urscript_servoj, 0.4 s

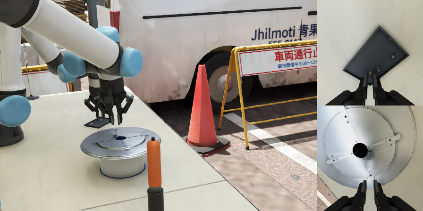R joints 37 16 104 130 84 -32, 441 65 153, 7 18 -98, -94 35 0, 15. L joints -21 7 140 154 103 62, 456 486 35, 4 26 -96, -99 12 0, 10. Camera 213 -1107 557, 29 91 -30, 95 -32 -4
servoj([0.6446, 0.2862, 1.8184, 2.2739, 1.4675, -0.5637]) # right
rq_move(210) # right
servoj([-0.3584, 0.1278, 2.4413, 2.6903, 1.8014, 1.0747]) # left
rq_move(225) # left

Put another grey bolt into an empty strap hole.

servoj([-0.3585, 0.1404, 2.4475, 2.7090, 1.8014, 1.0748]) # left
